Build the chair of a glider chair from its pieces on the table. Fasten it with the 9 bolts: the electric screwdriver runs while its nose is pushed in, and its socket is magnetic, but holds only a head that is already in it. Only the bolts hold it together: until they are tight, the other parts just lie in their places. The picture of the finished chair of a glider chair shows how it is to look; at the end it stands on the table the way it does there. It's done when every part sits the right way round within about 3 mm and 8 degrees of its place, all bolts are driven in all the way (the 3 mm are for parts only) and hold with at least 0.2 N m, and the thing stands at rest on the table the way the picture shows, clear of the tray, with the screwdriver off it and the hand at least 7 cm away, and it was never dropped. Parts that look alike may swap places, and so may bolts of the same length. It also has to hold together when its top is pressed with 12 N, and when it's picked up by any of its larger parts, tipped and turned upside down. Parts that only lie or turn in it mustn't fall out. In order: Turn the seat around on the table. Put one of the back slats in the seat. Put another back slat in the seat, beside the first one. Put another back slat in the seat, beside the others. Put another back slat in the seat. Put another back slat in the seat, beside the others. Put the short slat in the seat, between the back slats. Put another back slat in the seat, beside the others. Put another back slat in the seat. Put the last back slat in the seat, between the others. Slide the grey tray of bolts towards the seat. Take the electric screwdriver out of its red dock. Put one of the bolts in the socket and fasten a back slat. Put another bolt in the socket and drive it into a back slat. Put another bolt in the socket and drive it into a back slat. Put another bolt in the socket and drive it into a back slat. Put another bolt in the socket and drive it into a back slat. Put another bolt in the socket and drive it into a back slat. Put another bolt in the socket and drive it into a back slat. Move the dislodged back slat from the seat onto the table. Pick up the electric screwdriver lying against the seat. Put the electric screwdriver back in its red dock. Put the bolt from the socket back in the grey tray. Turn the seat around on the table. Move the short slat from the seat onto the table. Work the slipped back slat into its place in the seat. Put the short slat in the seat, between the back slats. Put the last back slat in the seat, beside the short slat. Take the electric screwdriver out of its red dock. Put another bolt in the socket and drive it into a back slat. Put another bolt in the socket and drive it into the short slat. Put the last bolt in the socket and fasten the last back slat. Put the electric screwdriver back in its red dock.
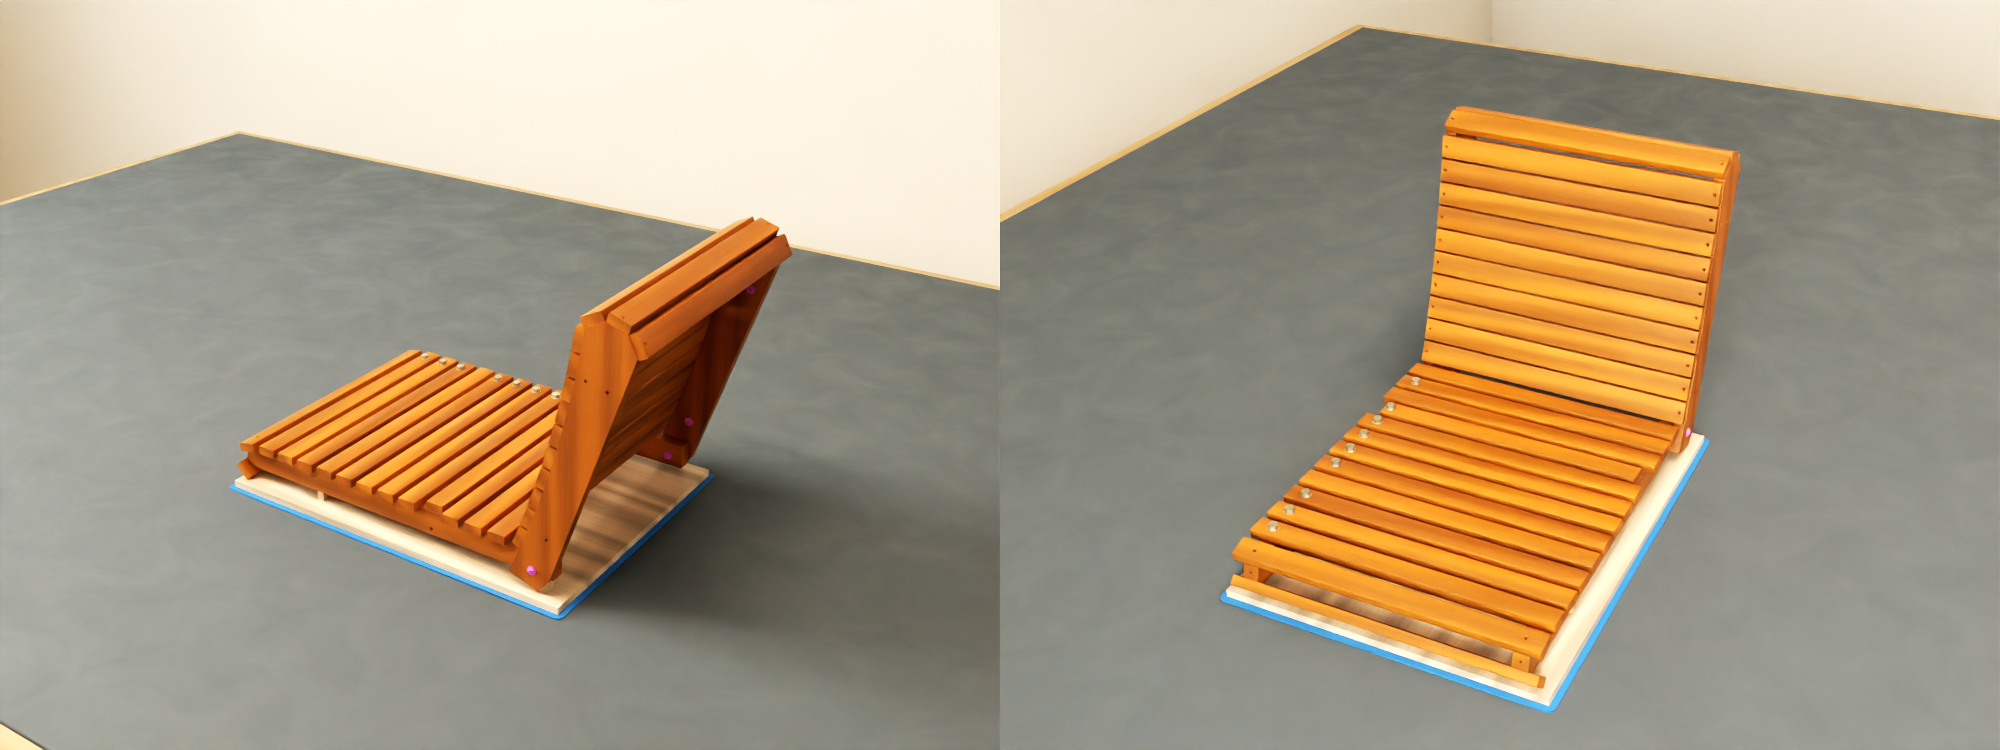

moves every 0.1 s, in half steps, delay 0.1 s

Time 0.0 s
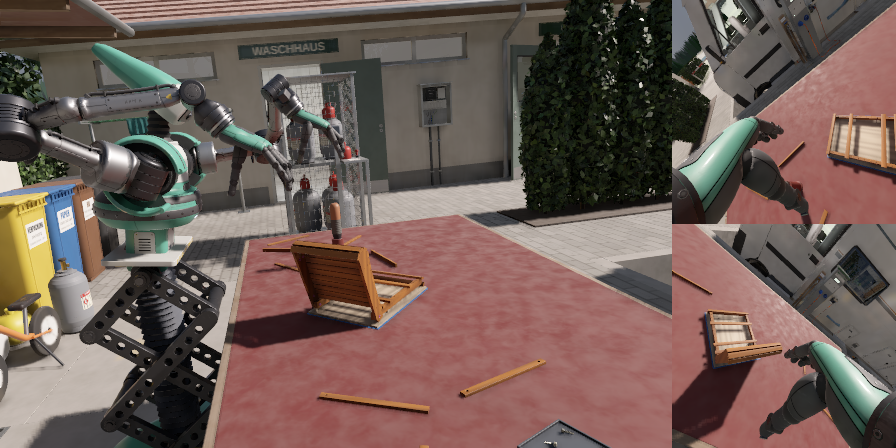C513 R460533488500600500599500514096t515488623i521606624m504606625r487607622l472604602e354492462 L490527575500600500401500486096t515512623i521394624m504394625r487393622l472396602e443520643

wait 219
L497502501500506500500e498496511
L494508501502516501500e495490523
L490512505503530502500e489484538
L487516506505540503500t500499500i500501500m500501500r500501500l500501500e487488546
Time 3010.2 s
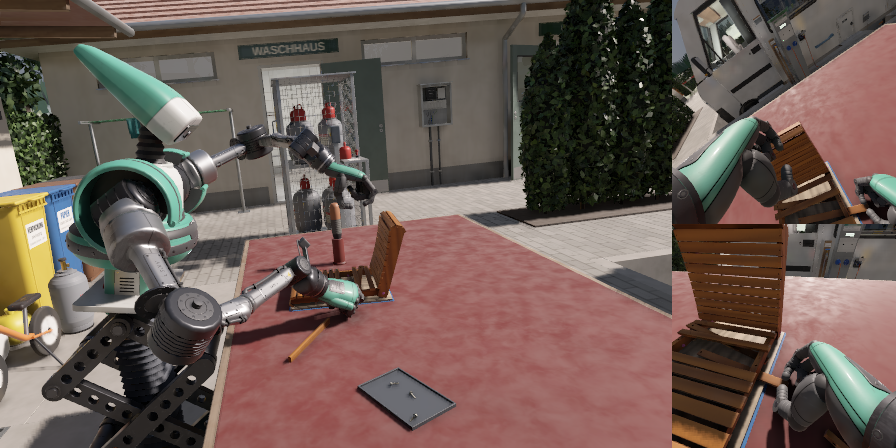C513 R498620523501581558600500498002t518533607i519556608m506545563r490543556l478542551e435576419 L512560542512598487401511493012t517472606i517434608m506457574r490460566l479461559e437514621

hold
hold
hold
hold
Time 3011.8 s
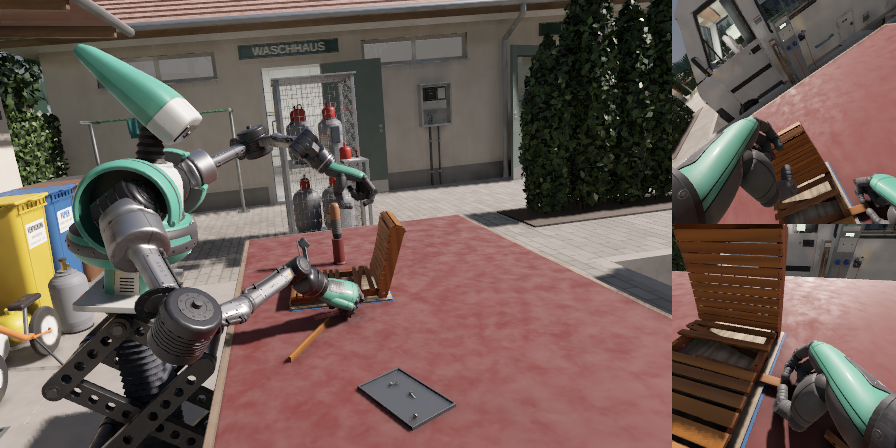C513 R498620523501581558600500498002t518534607i519556608m506545563r490543556l478542551e435576419 L512560542512598487401511493012t517472606i517434608m506457574r490460566l479461559e437514621

hold
hold
hold
Ri501494496
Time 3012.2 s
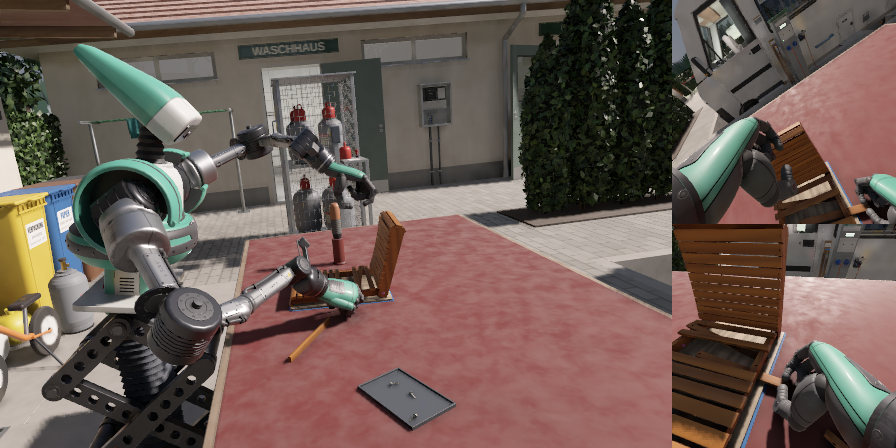C513 R498620523501581558600500498002t518534607i518556609m506545563r490543556l478542551e435576419 L512560542512598487401511493012t517472606i517434608m506457574r490460566l479461559e437514621

hold
hold
hold
hold
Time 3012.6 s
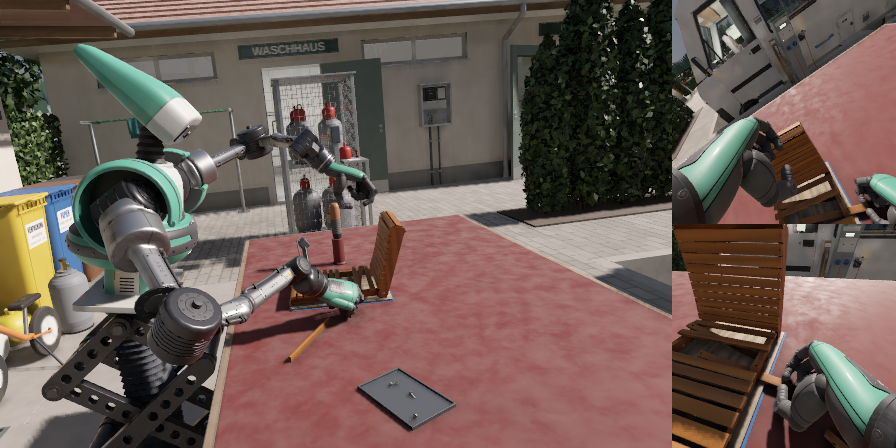C513 R498620523501581558600500498002t518534607i518556608m506545563r490543556l478542551e435576419 L512560542512598487401511493012t517472606i517434608m506457574r490460566l479461559e437514621

hold
hold
hold
hold
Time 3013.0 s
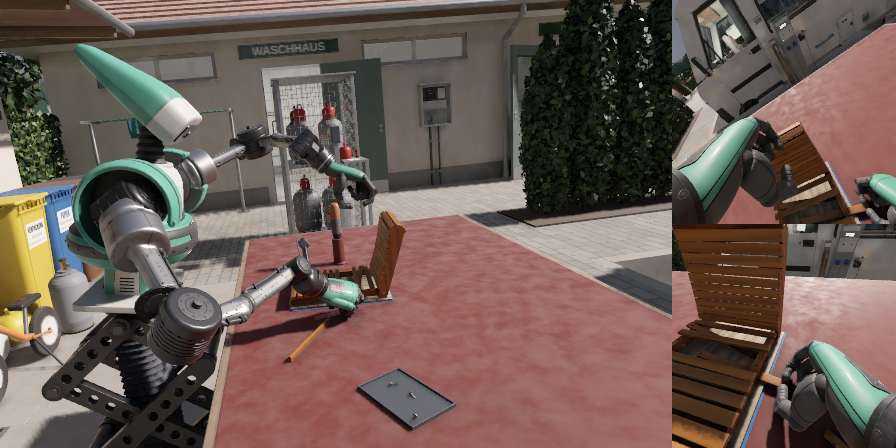C513 R498620523501581558600500498002t518534607i518556608m506545563r490543556l478542551e435576419 L512560542512598487401511493012t517472606i517434608m506457574r490460566l479461559e437514621

hold
hold
hold
hold
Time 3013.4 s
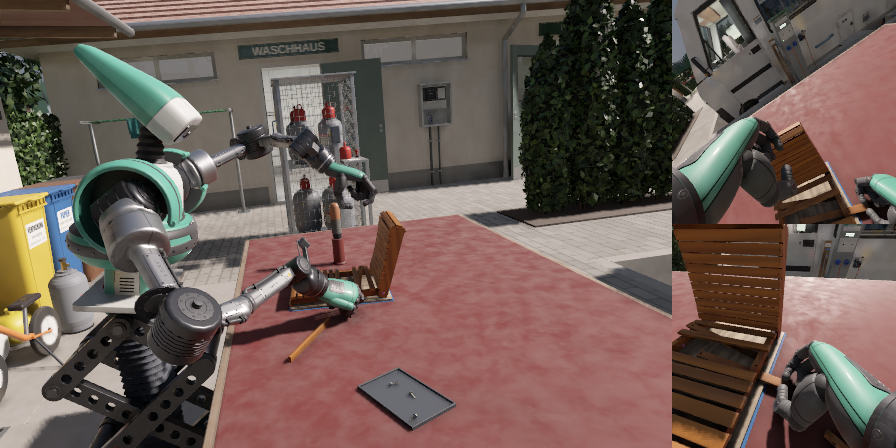C513 R498620523501581558600500498002t518534607i518556608m506545563r490543556l478542551e435576419 L512560542512598487401511493012t517472606i517434608m506457574r490460566l479461559e437514621

hold
hold
hold
hold
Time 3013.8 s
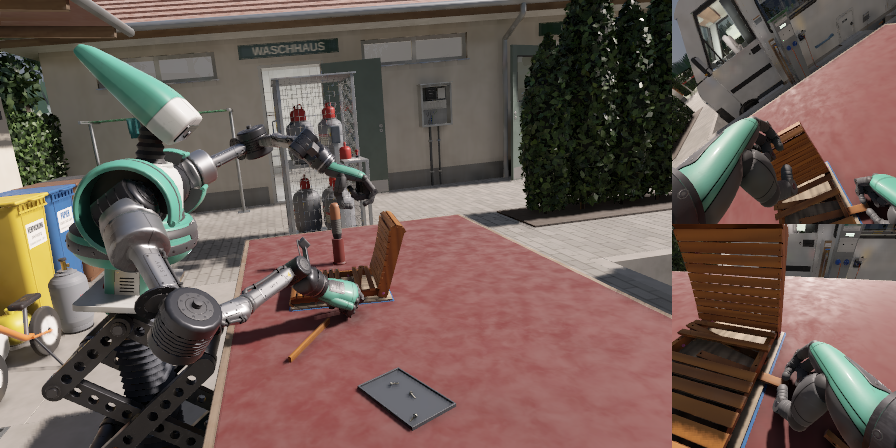C513 R498620523501581558600500498002t518534607i518556608m506545563r490543556l478542551e435576419 L512560542512598487401511493012t517472606i517434608m506457574r490460566l479461559e437514621

hold
hold
Rt500506497
hold
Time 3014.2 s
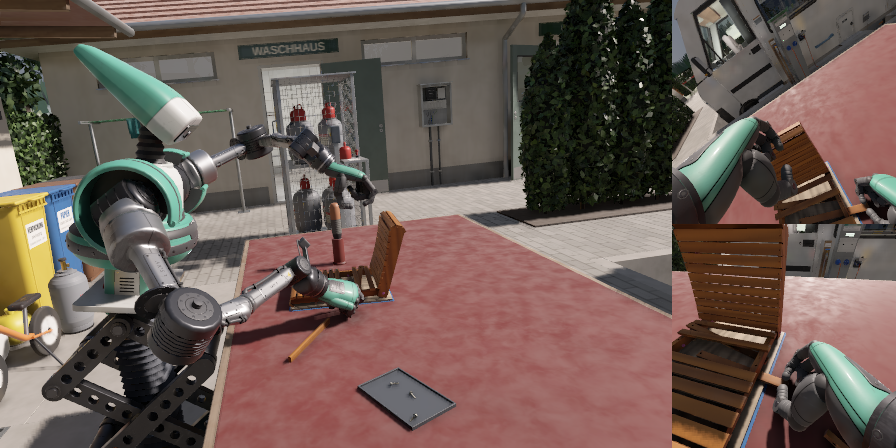C513 R498620523501581558600500498002t518534607i518556608m506545563r490543556l478542551e435576419 L512560542512598487401511493012t517472606i517434608m506457574r490460566l479461559e437514621

hold
hold
hold
R499498494
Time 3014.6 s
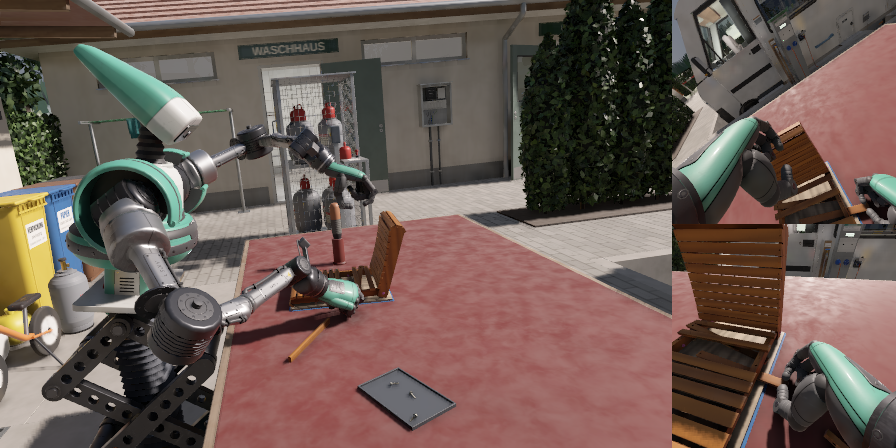C513 R498620523501581558600500498002t518534607i518556608m506545563r490543556l478542551e435576419 L512560542512598487401511493012t517472606i517434608m506457574r490460566l479461559e437514621

R500498486
R502500475
R503500471
R501500465
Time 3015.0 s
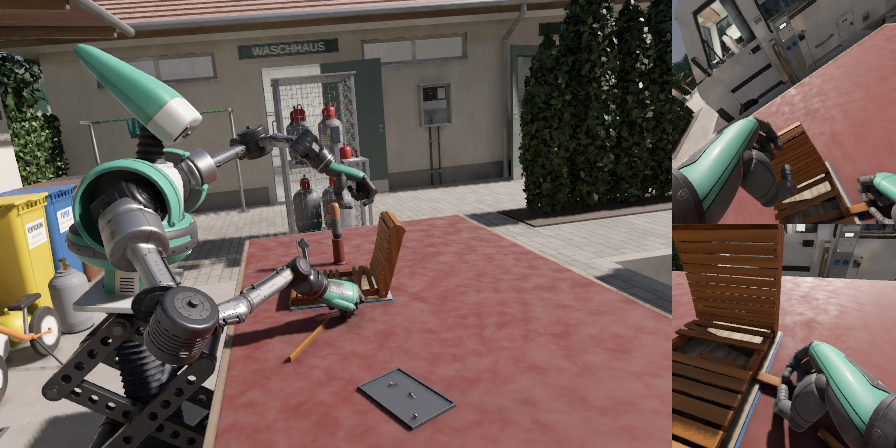C513 R498620520501582558600500498002t518534607i519556608m506545563r490543556l478542551e433574416 L512560542512598487401511493012t517472606i517434608m506457574r490460566l479461559e437514621

R504498462498500499500
R504498457496500499500
R504498457493500500500
R502500456490500501500
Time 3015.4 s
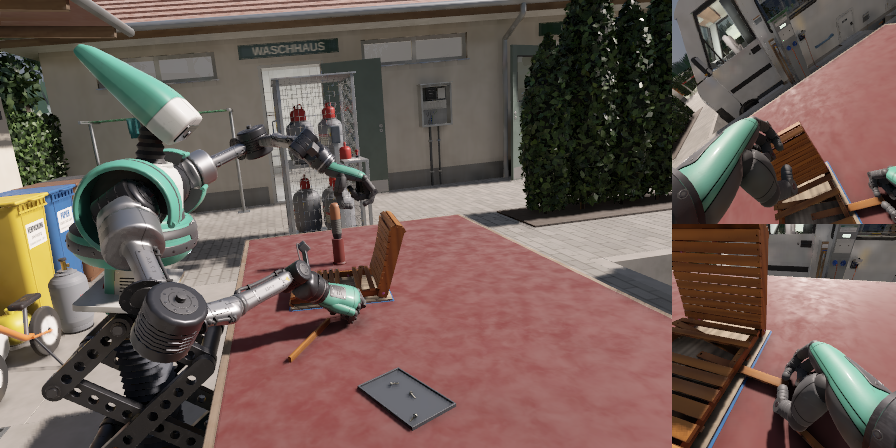C513 R499620513502582557600499498002t518534607i519556608m506545563r490543556l478542551e431571412 L512560542512598487401511493012t517472606i517434608m506457574r490460566l479461559e437514621

R503500454487500501500
R503500452486500500500
R503500452486500500500
R502502453486500500500
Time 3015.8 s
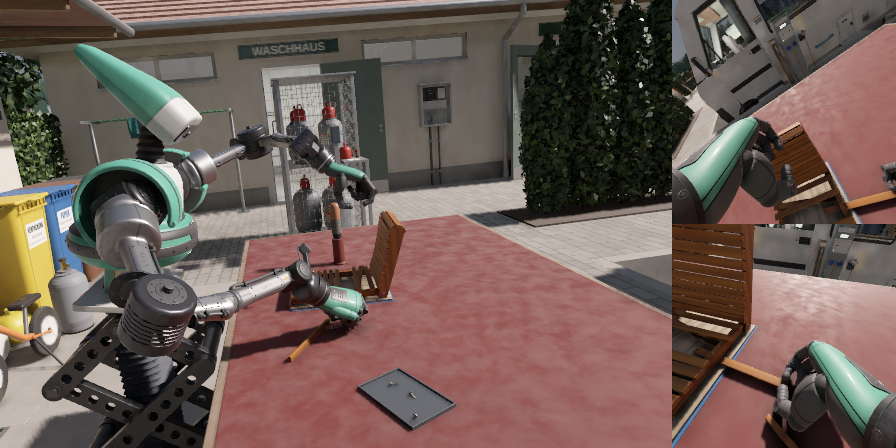C513 R500620503501587550600500498002t518534607i519556608m506545563r490543556l478542551e429566408 L512560542512598487401511493012t517472606i517434608m506457574r490460566l479461559e437514621

R503502454486500500500
R505502456487500501500
R504502457490500501500
R503504459493500500500
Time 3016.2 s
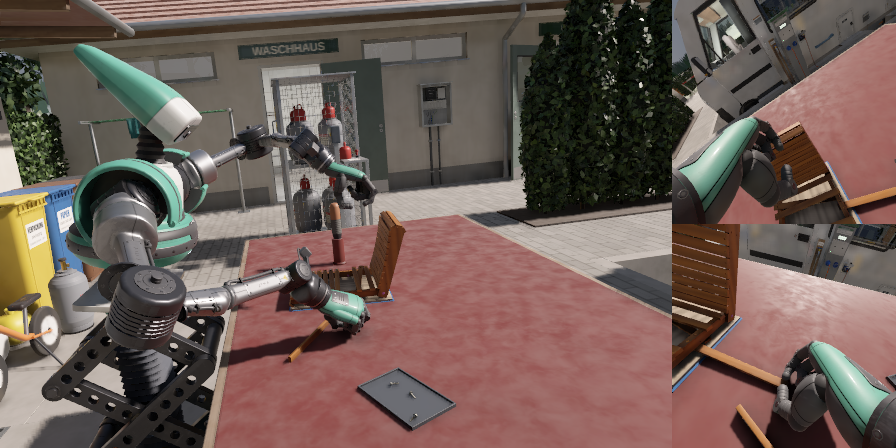C513 R500620494501591542600500498002t517534607i519556608m506545563r490543556l478542551e427561405 L512560542512598487401511493012t517472606i517434608m506457574r490460566l479461559e437514621

R502504461
R502504463497500501500
R503502466
R503502471
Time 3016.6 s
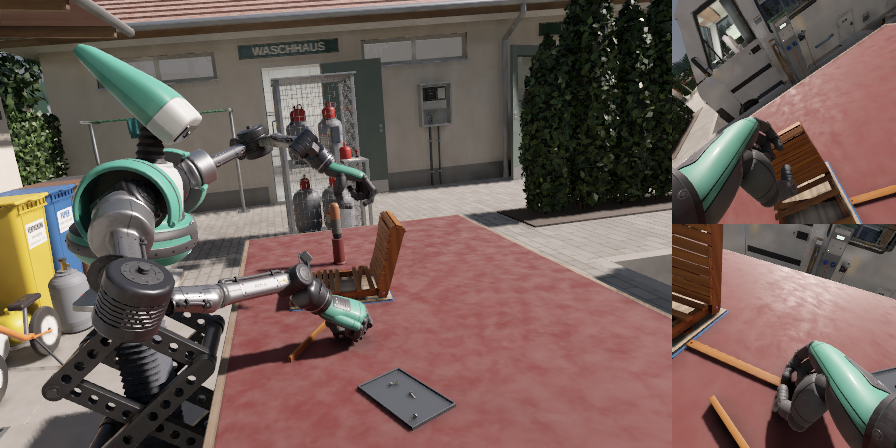C513 R501621486501592539600500498002t518534607i519556608m506545563r490543556l478542551e425557402 L512560542512598487401511493012t517472606i517434608m506457574r490460566l479461559e437514620

R502502475
R501504479
R502504487
R501504491
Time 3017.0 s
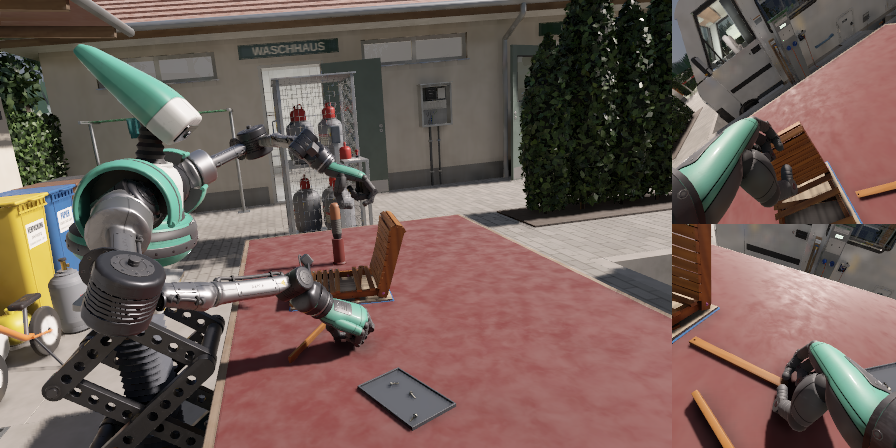C513 R501621481501592538600500498002t518534607i519556608m506545563r490543556l478542551e423553400 L512560542512598487401511493012t517472606i517434608m506457574r490460566l479461559e437514621

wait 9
Rt499506497
hold
hold
Rt500503499i501497499
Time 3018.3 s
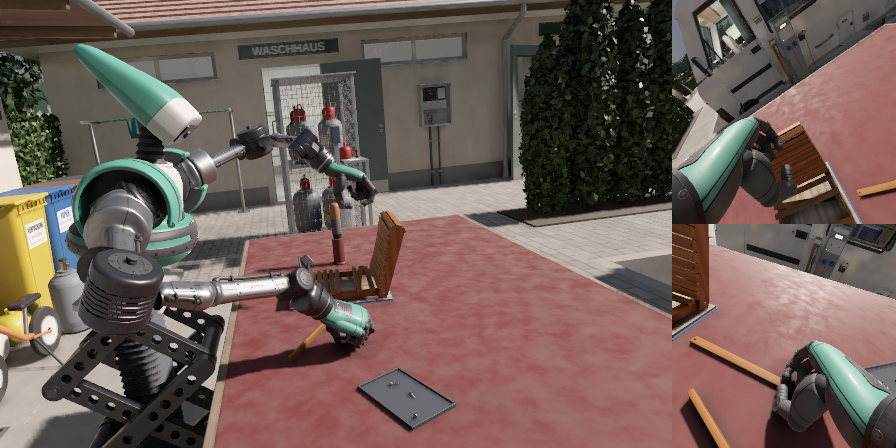C513 R501621480501592538600500498002t518534607i519556608m506545563r490543556l478542551e422553400 L512560542512598487401511493012t517472606i517434608m506457574r490460566l479461559e437514621

Rt500499500i500500501
Ri500501500
Rt500498500i500502500
Rt499497500i499503500
Rt500496500i499504500
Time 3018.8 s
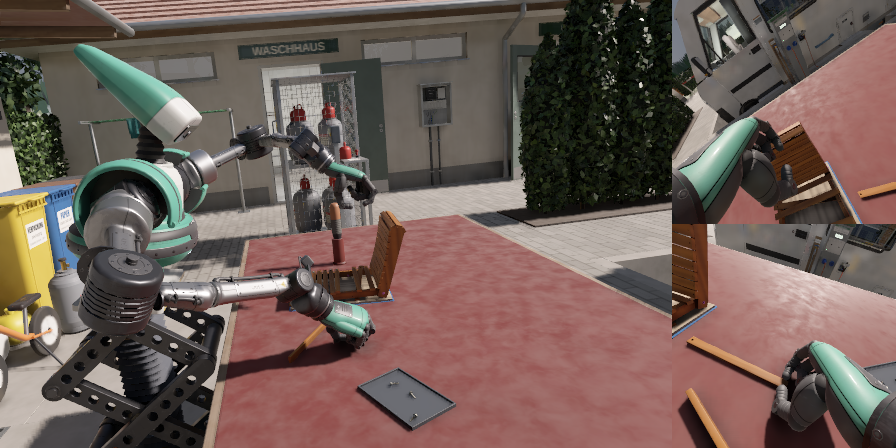C513 R501622480501593538600500498005t518532607i519558608m506545563r490543556l478542551e422553400 L512560542512598487401511493012t517472606i517434608m506457574r490460566l479461559e437514620

Rt499494500i498509500m500499505r500499502l500500502
Rt499497500i499508500m500498507r500498506l501498505
Rm500499508r500499504l500499503
Rm500500506r500499507l501498505
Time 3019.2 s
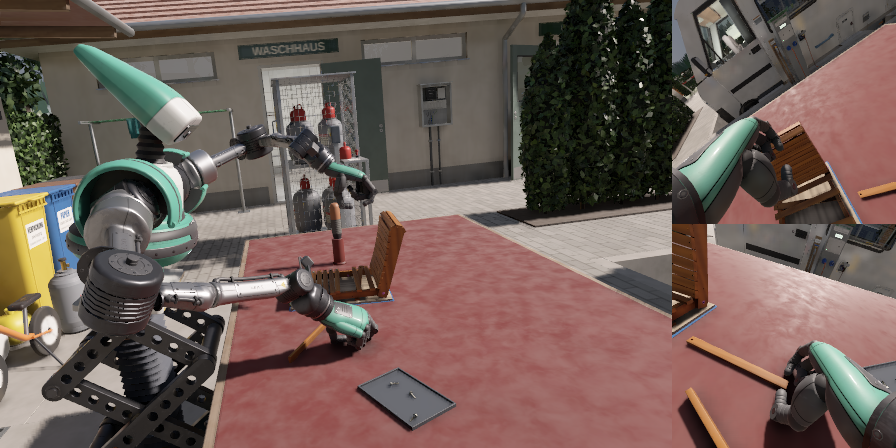C513 R501622480501592538600500498013t517527607i517566608m506543568r490541559l479541554e422553400 L512560542512598487401511493012t517472606i517434608m506457574r490460566l479461559e437514620

R500492500m500500504l500499504
R500482500m500500503r500499505
R500468500
R499458502l500500501
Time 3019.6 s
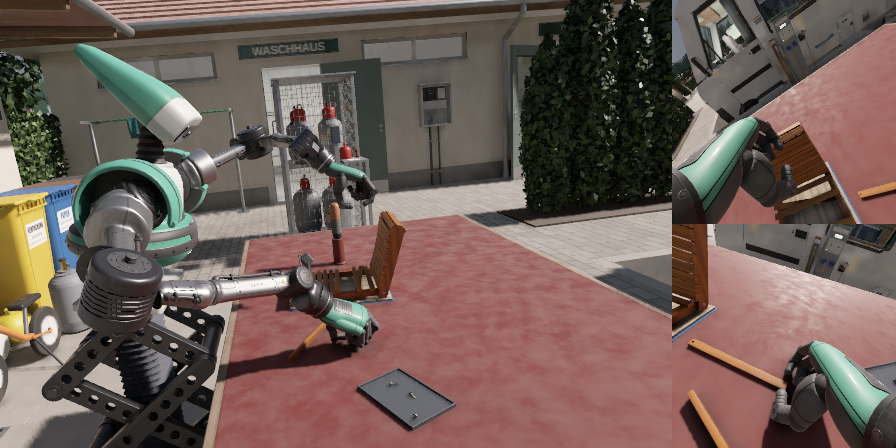C513 R501620480501592538600500498013t517527607i517567608m506543574r490540565l478540559e422552400 L512560542512598487401511493012t517472606i517434608m506457574r490460566l479461559e437514621

R499464502
hold
R500494500
hold
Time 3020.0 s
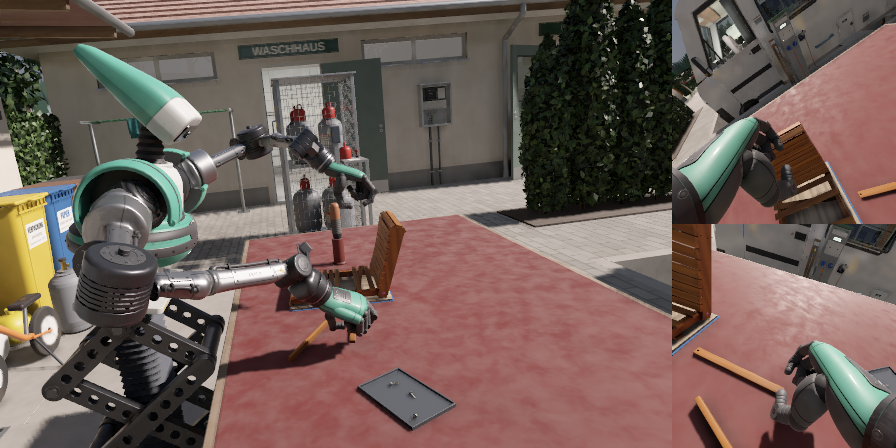C513 R501614480501593538600500498013t517527607i517567608m506543574r490540566l478539559e422550399 L512560542512598487401511493012t517472606i517434608m506457574r490460566l479461559e437514620

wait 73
L498496503
L495488508501502503500
R499494502 L486484517502502508500
R500480507499496497500 L479486529504504512500
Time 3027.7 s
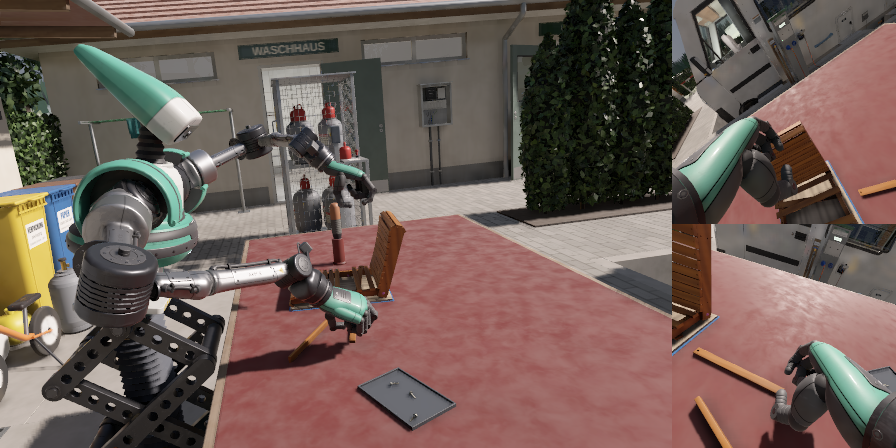C513 R501614480501592538600500498013t517527607i517567608m506543574r490540566l478539559e422550399 L511559544509599487401508493012t517472606i517434608m506457574r490460566l479461559e436514622

R499470523497490493500 L469496540503508517500
R502472549493480488500e523512513 L463506550504510519500
R503480576488468485500 L458518556505510525500
R505484594487460480500 L455526561507510526500
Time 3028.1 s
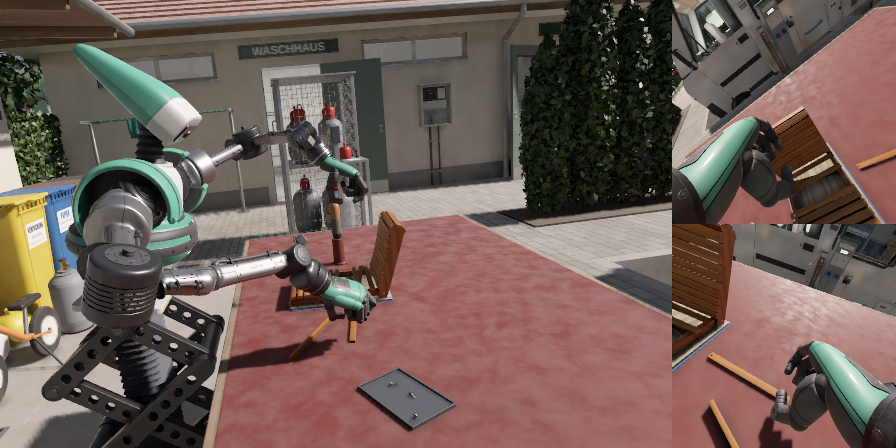C513 R502609486502593535600495508013t517527607i517567608m506543574r490540566l478539559e423550400 L505559552498599489400498498012t517472606i517434608m506457574r490460566l479461559e432514626

R506488604485456478500 L453534560507512526500
R505488609486454477500 L452540559505512525500
R506488611485454476500t501505500i501495500 L453544558505512525500
R504488610486452474500t500502499i500498499e563532560 L456548557505510525500
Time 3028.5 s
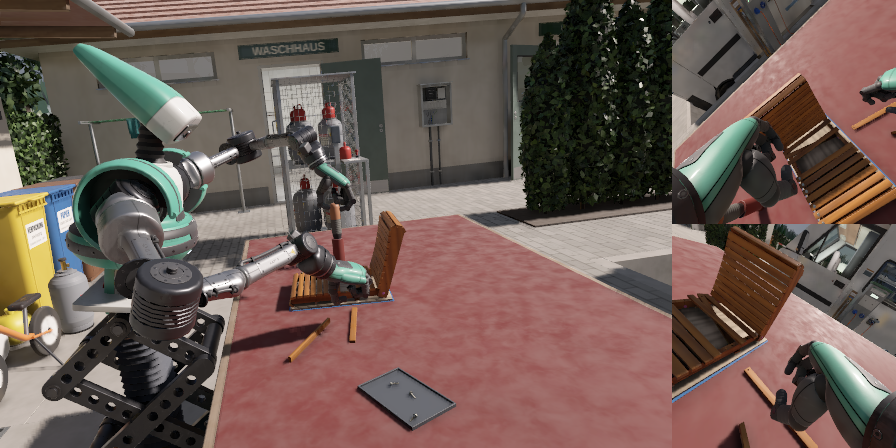C513 R503607507507596527591483538013t517527607i517567608m506543574r490540566l478539559e434560408 L495566564480598494402481506012t517472606i517434608m506457574r490460566l479461559e426518633

R504490610485452476500t501505498i501496498m500500498r500501498l501500498 L458548556505510525500e471516522
R505490609486454477500t501506497i501495497m500500497r500500497e562516569 L459552555505510525500
R504486610488454475500i501495498m500500497l501500497 L461550553505510522500e475512517
R501500608486454477500t500503499m500500497r500500497 L459564552505510522500
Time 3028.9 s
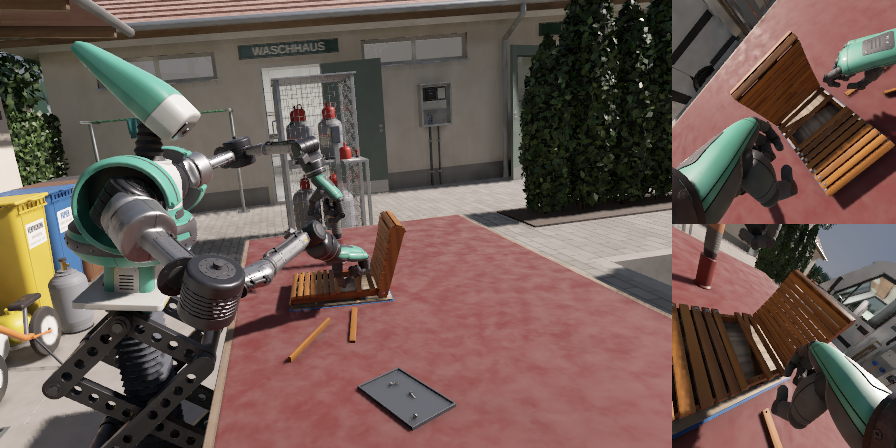C513 R505605529515597521569475567004t518534604i518561606m506543572r490540564l479540558e446564422 L486576575464593499407465512012t517472606i517434608m506457574r490460566l479461559e420522638

R510484609486454474500t500502500i500497500m500500497r500500497l500500498 L467548547505508518500
R504496608485454476500t500502500m500500497r500500497l500500498 L463560542506508520500
R503494605486454477500t499496503i499503503m500500505r500500504l500500504 L468554539505508518500
R505494599487456480500r500501504 L473550535505508515500
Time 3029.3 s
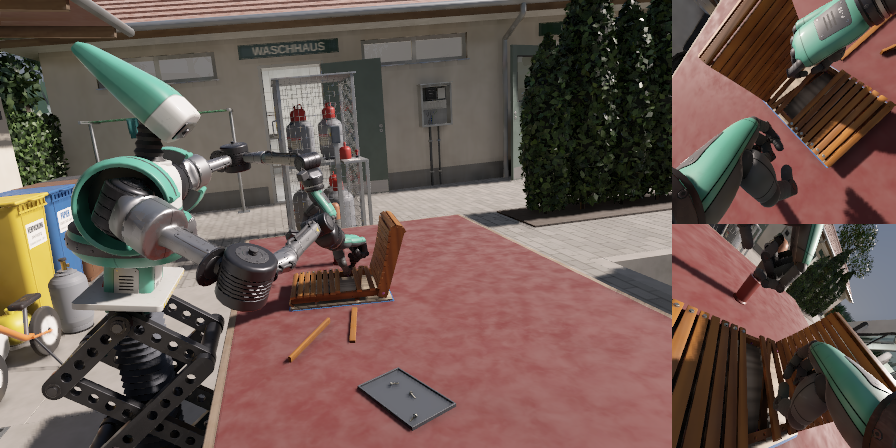C513 R506603550525595517539474588000t518537604i519558606m506543568r490540561l479540555e458564438 L478587585452587505414451516012t517472606i517434608m506457574r490460566l479461559e416526641

R506498590489462481500t499496502r500501504 L478546531504506512500
R509502578490466482500i500501500r500500502l500500501 L481542526502504511500
R512512563493472486500 L484538521502504508500
R516520544495480490500 L487534516501502506500
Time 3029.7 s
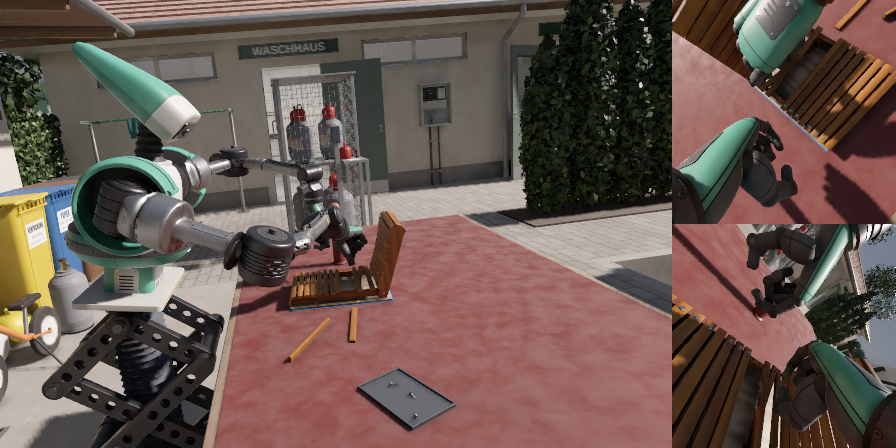C513 R508603568533593516512479597005t517532606i518562608m506543574r490540566l479539560e465561454 L473596591444583509419444518012t517472606i517434608m506457574r490460566l479461559e414530642

R517528525497488493500 L491530511501502506500
R517526511 L494524506
R511520502 L496516502
R506510499
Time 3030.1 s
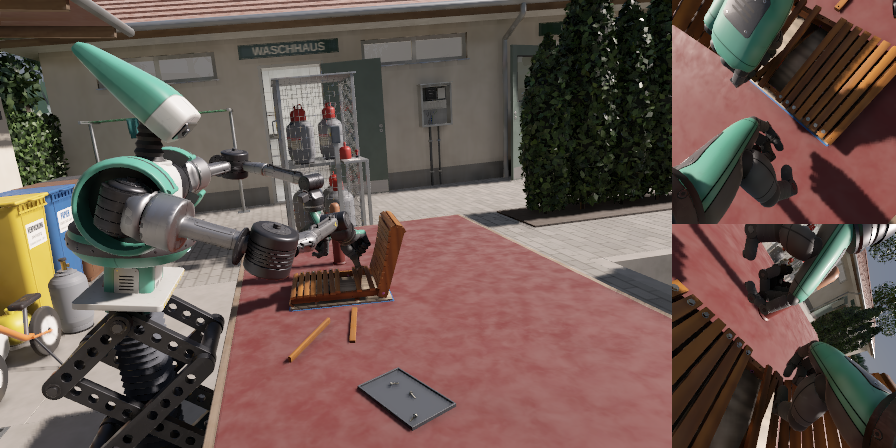C513 R511608573536592517503481598005t517532606i518562608m506543574r490540566l479539560e466560462 L471602593442581510421441518012t517472606i517434608m506457574r490460566l479461559e413532643

hold
hold
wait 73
R500502500
R502504501
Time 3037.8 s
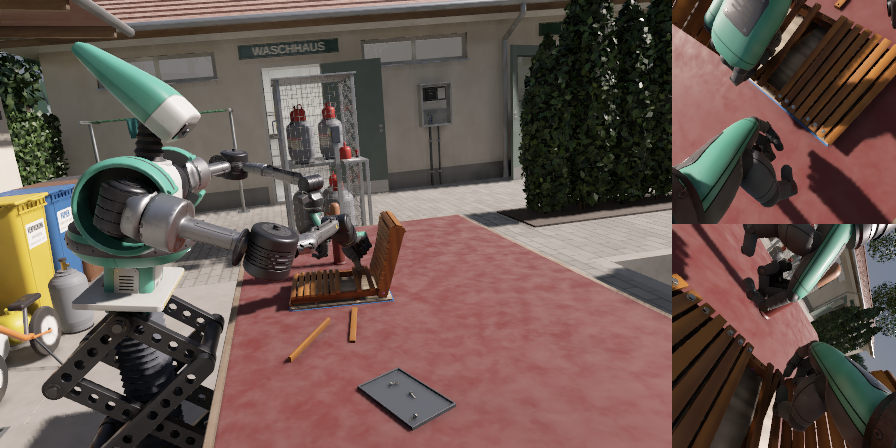C513 R512609573536592517504480598005t517532606i518562608m506543574r490540566l479539560e465561463 L471603593442581510421441518012t517472606i517434608m506457574r490460566l479461559e413532643

R503508502499500502500
R504510501
R504512501
R503510499
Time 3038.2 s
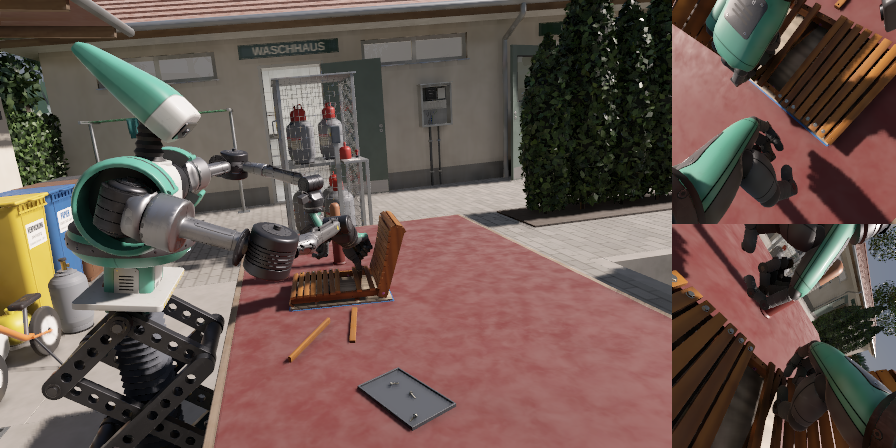C513 R512610573535592517504481598005t517532606i518562608m506543574r490540566l479539560e465561464 L471603593442581510421441518012t517472606i517434608m506457574r490460566l479461559e413532643

hold
R500502500
R500502500
R500504500
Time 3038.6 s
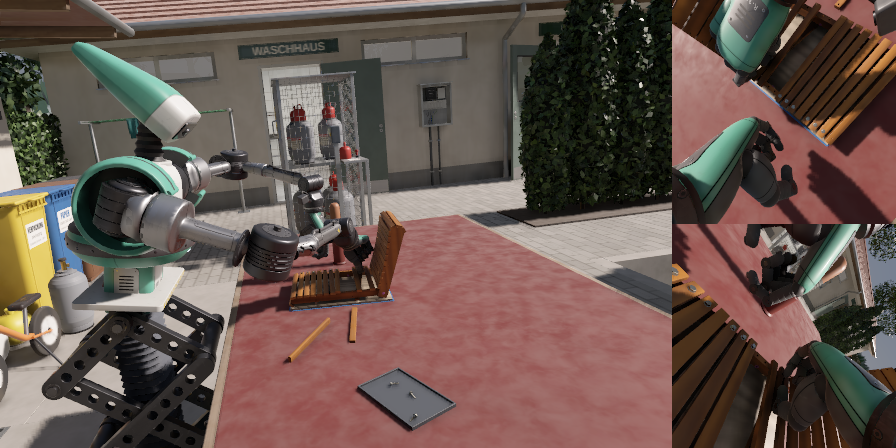C513 R513612573535592517504481598005t517532606i518562608m506543574r490540566l479539560e465562464 L471603593442581510421441518012t517472606i517434608m506457574r490460566l479461559e413532643

hold
R500502500
R500502500
R500504500
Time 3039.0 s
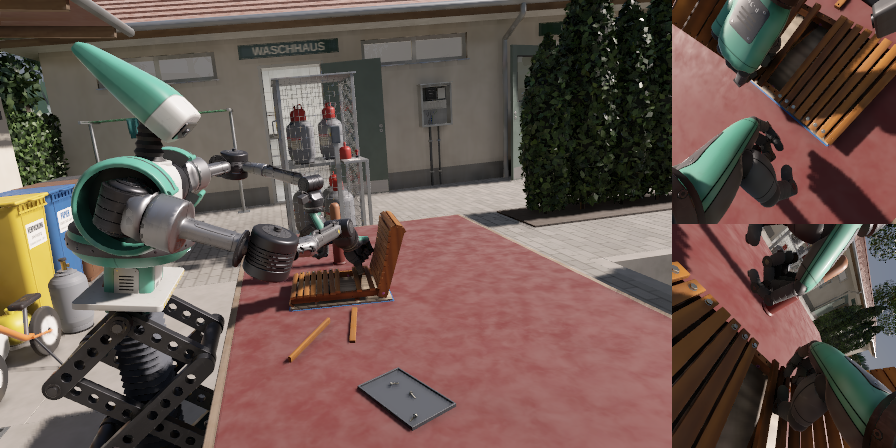C513 R513613573535592517504481598005t517533606i518562608m506543574r490540566l479539560e465562464 L471603593442581510421441518012t517472606i517434608m506457574r490460566l479461559e413532643

R500500500
hold
hold
hold
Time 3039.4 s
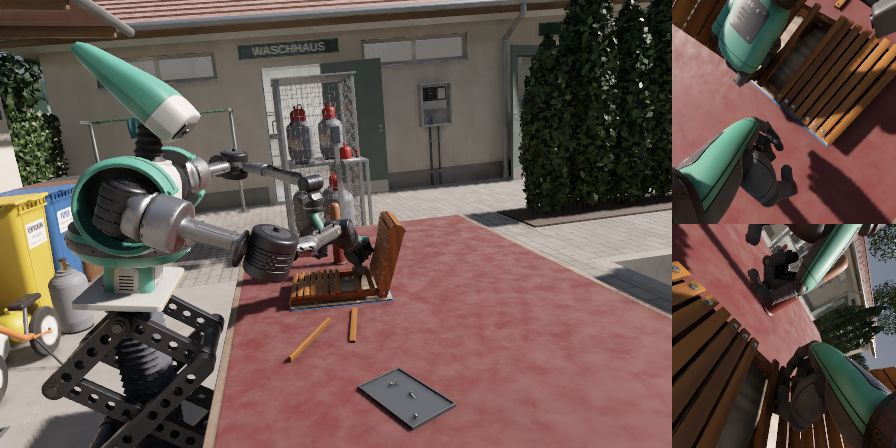C513 R513613573535592517504481598005t517533606i518562608m506543574r490540566l479539560e465562464 L471603593442581510421441518012t517472606i517434608m506457574r490460566l479461559e413532643

Rt501499501
hold
hold
R498502499
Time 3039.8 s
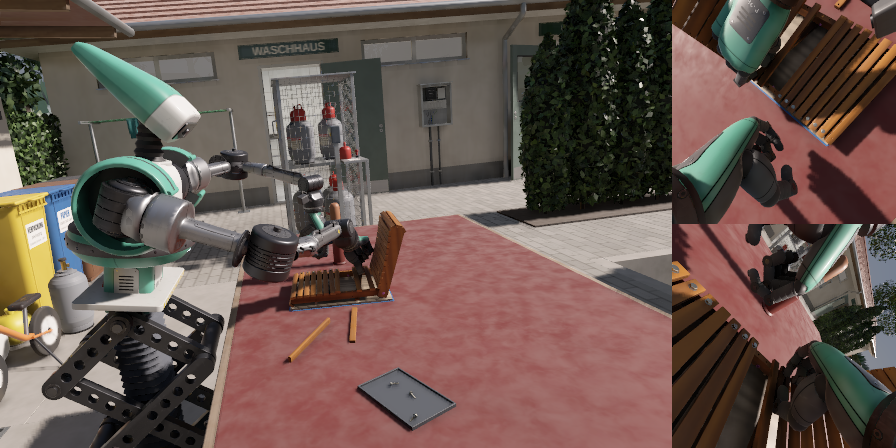C513 R513613573535592517504481598005t518532606i518562608m506543574r490540566l479539560e465562464 L471603593442581510421441518012t517472606i517434608m506457574r490460566l479461559e413532643

R498504499
hold
hold
hold
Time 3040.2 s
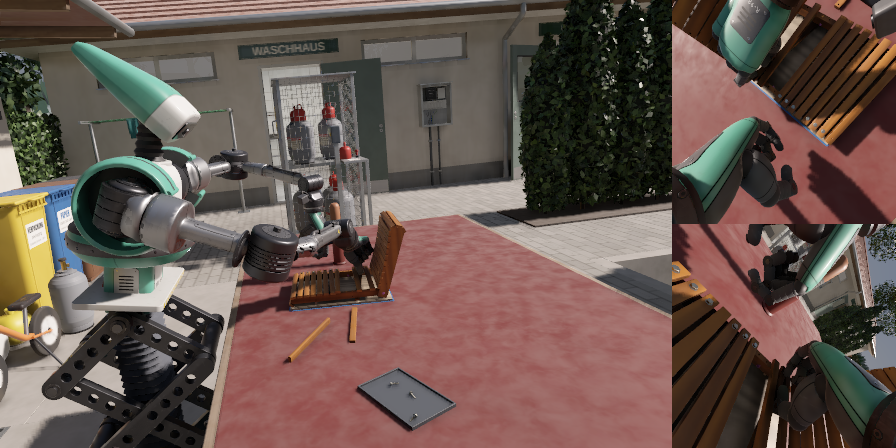C513 R513613573535592517504481598005t517533606i518562608m506543574r490540566l479539560e465562464 L471603593442581510421441518012t517472606i517434608m506457574r490460566l479461559e413532643

hold
hold
hold
Rt501498501i500499500
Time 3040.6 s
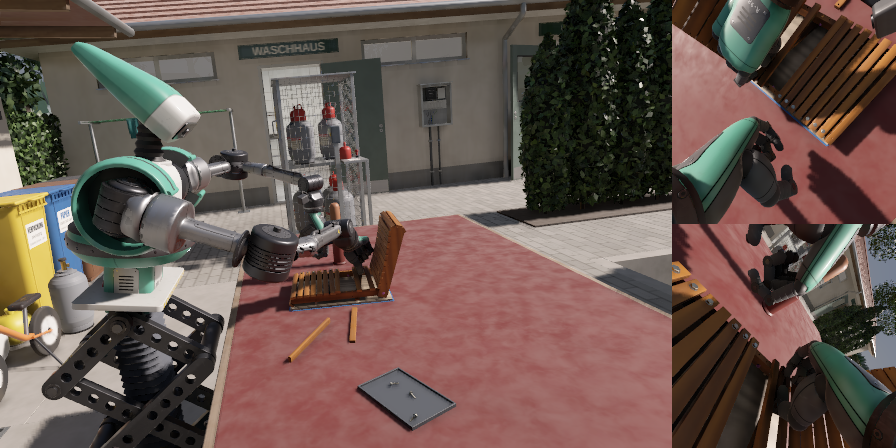C513 R513613573535592517504481598005t517533606i518562608m506543574r490540566l479539560e465562464 L471603593442581510421441518012t517472606i517434608m506457574r490460566l479461559e413532643

hold
hold
hold
hold
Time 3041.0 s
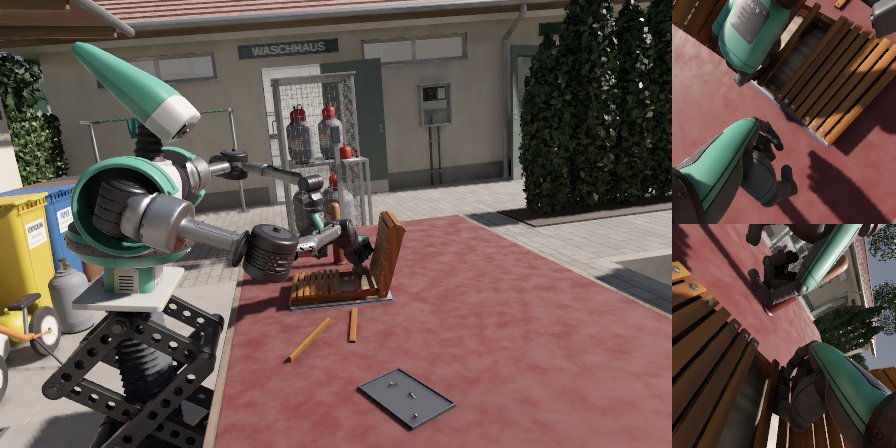C513 R513613573535592517504481598005t517532606i518561608m506543574r490540566l479539560e465562464 L471603593442581510421441518012t517472606i517434608m506457574r490460566l479461559e413532643

Rt501499502
hold
hold
R500504500
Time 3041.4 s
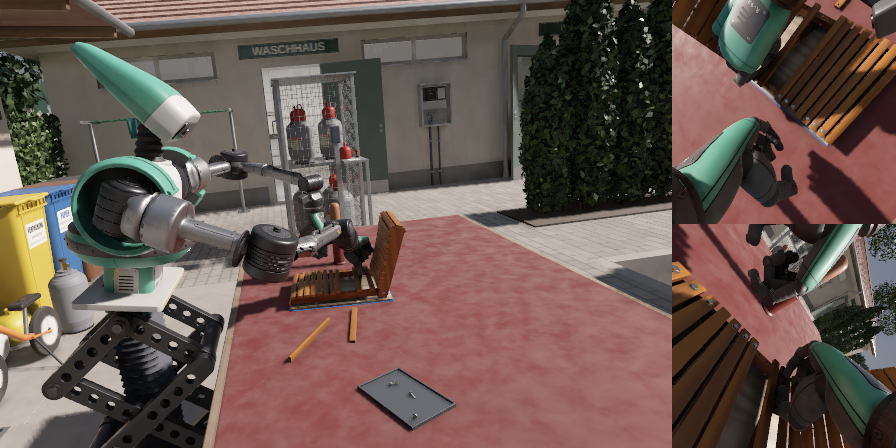C513 R513613573535592517504481598005t517532606i518561608m506543574r490540566l479539560e465562464 L471603593442581510421441518012t517472606i517434608m506457574r490460566l479461559e413532643

R501504503
R501504506t501498501
R500504507
R502504508
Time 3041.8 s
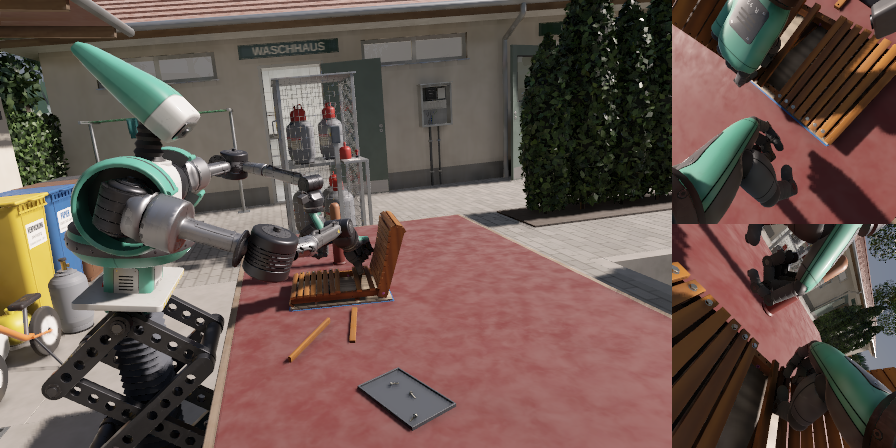C513 R513613573535592517504481598005t518532607i518561608m506543574r490540566l479539560e465562464 L471603593442581510421441518012t517472606i517434608m506457574r490460566l479461559e413532643

R501504510501498498500
R501504513
R500504512
R501504510
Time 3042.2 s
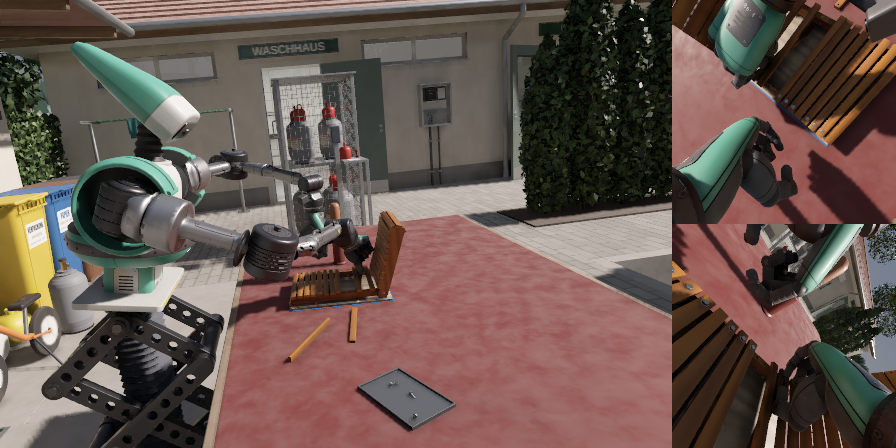C513 R513612575536592517503481598006t518532606i518561608m506543574r490540566l479539560e465562466 L471603593442581510421441518012t517472606i517434608m506457574r490460566l479461559e413532643

R502506508502500501500
R500506507t501500502
hold
hold
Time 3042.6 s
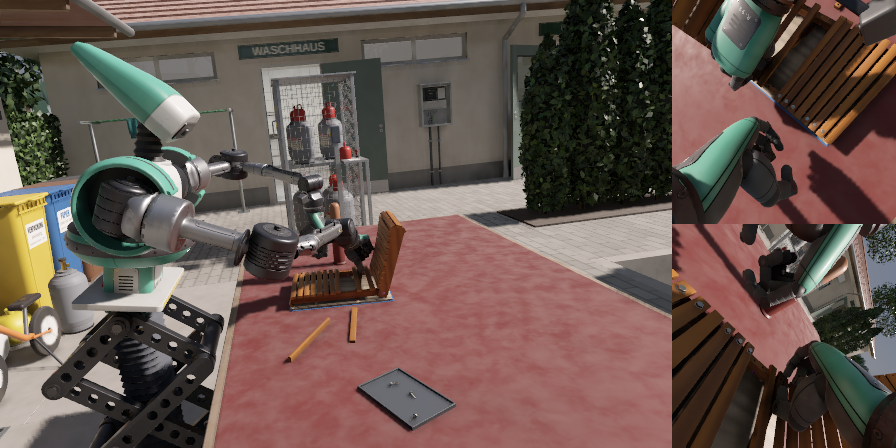C513 R513612576535592518503480598006t517532606i518561608m506543574r490540566l479539560e465562467 L471603593442581510421441518012t517472606i517434608m506457574r490460566l479461559e413532643

hold
hold
hold
hold
